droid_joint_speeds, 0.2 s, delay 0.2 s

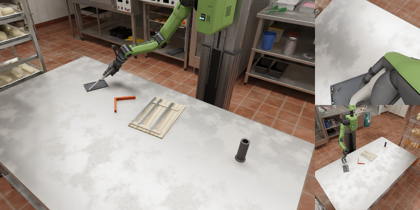R joints 13 27 81 -69 157, 570 -454 65, 85 -10 -52, -46 -61 -64, 21, tips 17 17 124, 24 53 125, 8 54 126, -10 43 56. Torso joints 732. Base. Camera 1325 784 845, -57 -57 -59, -70 71 0

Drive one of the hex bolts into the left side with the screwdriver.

[0.06, -0.01, -0.05, -0.02, -0.04, 0.93, 0.000, 0.000, 0.000, 0.000, 0.000, 0.000, 0.000, 0.000, 0.000, 0.000, 0.000, 0.000, 0.000, 0.000, 0.000, 0.00]
